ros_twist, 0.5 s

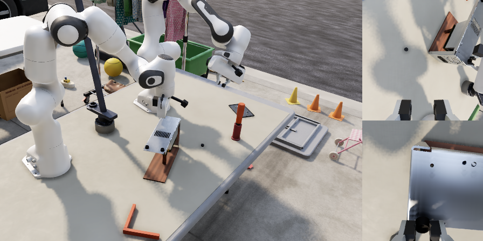R 324 80 187, 1 1 -100, 50 -87 0, 14. L 470 329 305, 1 -59 -81, -50 -70 51, 24. Camera 1164 -1007 1012, -48 70 -53, 80 59 6

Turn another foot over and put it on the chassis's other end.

right_twist: {linear: {x: 0.000, y: 0.001, z: -0.007}, angular: {x: 0.00, y: 0.00, z: 0.00}}
right_gripper: {position: 0.028}
left_twist: {linear: {x: 0.000, y: 0.000, z: 0.000}, angular: {x: 0.00, y: 0.00, z: 0.00}}
left_gripper: {position: 0.024}
